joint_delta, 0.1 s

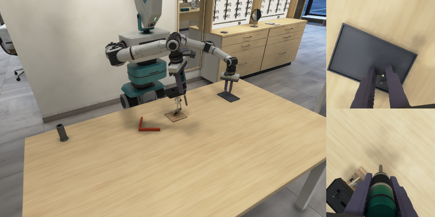R joints 101 21 -82 67 -76 94 20, 556 -72 281, 2 23 -97, 49 -85 -19, 34. L joints 29 70 -36 90 -107 85 -51, 416 487 15, 0 1 -100, -89 -46 0, 20. Torso joints 335. Base. Camera 1342 -708 784, -71 46 -53, 56 83 -3

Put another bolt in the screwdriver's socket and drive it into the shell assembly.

R501499500499500501500490 L499499499500500499500490 B500500500
